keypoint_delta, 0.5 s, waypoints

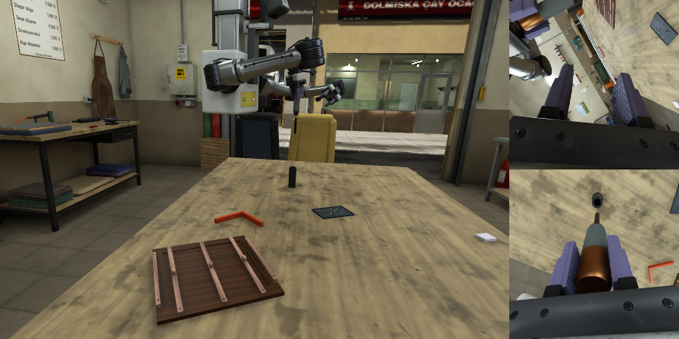R 211 0 1488, 18 98 9, 48 -1 -88, 30. L 384 20 1614, -55 37 -75, 62 78 -7, 44. Base. Camera 1235, 1 25 97, 100 -2 0

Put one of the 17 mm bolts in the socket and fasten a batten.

R500499500514500473486501526 L500500499500500501500500501 B530505471
